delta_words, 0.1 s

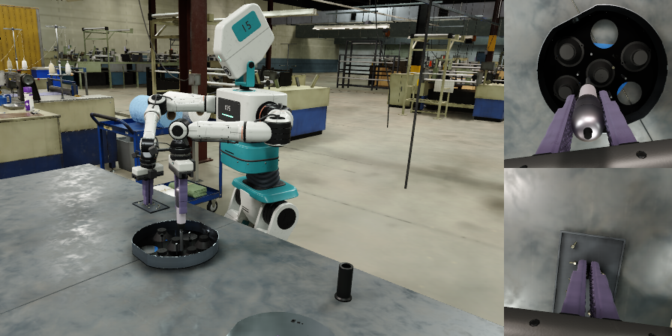R -441 633 1685, -6 100 6, 71 0 71, 6. L -218 485 1246, 0 100 -1, -42 1 91, 36. Base. Camera 1409, 1 27 96, 100 -3 0

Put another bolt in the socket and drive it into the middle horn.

R down 2 tipaway 0 close 1 L down 3 tipaway 0 close 35 B500500500
